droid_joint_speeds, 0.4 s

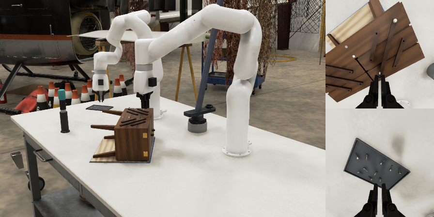R joints -22 9 -49 138 23 46 -155, 208 -685 69, 12 18 -98, -91 41 -4, 8. L joints 55 -10 -7 131 -2 59 159, 333 25 209, 0 0 -100, -94 -34 0, 5. Camera 1190 1366 635, -56 -78 -27, -81 58 -2

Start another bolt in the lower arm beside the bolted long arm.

[-0.03, 0.06, 0.03, -0.01, 0.07, -0.01, -0.07, 0.90, 0.00, 0.00, 0.00, 0.00, 0.00, 0.00, 0.00, 1.00]
